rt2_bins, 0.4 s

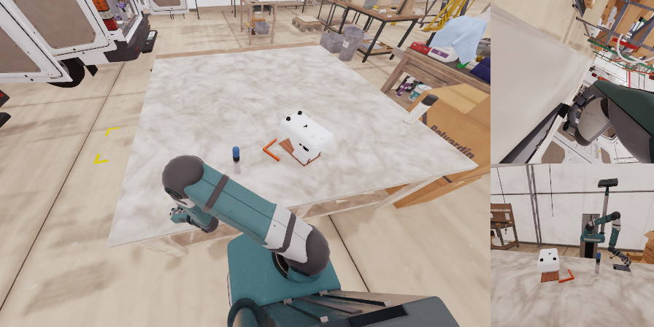R 377 431 29, 89 28 -36, -33 94 -9, 0, tips 19 41 106, 19 53 107, 7 45 63. Base. Camera 13 161 800, 59 -10 -80, -17 -99 0

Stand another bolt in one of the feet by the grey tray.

0 128 128 127 128 128 128 255 128 128 128 128 128 128 128 128 128 128 128 128
